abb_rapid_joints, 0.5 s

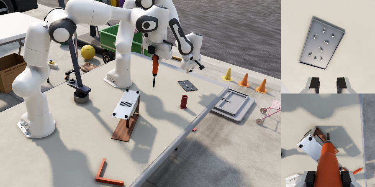R joints 28 16 26 87 -8 78 -20, 474 131 410, 1 0 -100, 96 -26 1, 35. L joints -38 10 2 138 4 34 -51, 459 644 138, 0 -6 -100, -19 -98 6, 24. Camera 1164 -1006 1012, -48 70 -53, 80 59 6
T_ROB_R: MoveAbsJ [27.7,16.4,26.2,87.3,-7.8,77.9,-20.2], vmax, fine, tool0;
T_ROB_R: g_MoveTo 34.5;
T_ROB_L: MoveAbsJ [-38.0,10.2,2.2,137.8,4.5,34.2,-50.9], vmax, fine, tool0;
T_ROB_L: g_MoveTo 24.1;

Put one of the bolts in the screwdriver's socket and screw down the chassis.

T_ROB_R: MoveAbsJ [27.7,16.4,26.1,87.1,-7.8,78.1,-20.2], vmax, fine, tool0;
T_ROB_R: g_MoveTo 0.0;
T_ROB_L: MoveAbsJ [-37.0,15.5,0.1,137.4,0.3,27.0,-45.6], vmax, fine, tool0;
